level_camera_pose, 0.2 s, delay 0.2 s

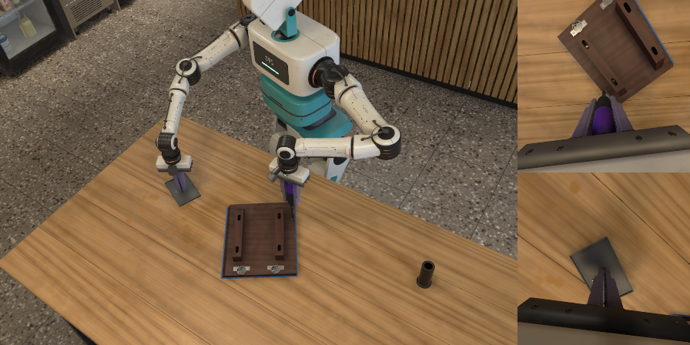R -458 1463 1287, 0 100 0, 100 0 -8, 4. L -22 1344 1095, 0 100 1, -85 0 52, 31. Base. Camera 1479, -8 74 67, 99 10 0
R386866572500600500600500492004 L494836524500600501415500552031 B500500500

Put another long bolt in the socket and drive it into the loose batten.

R386866573500600500600500492007 L495837524500600501415500552024
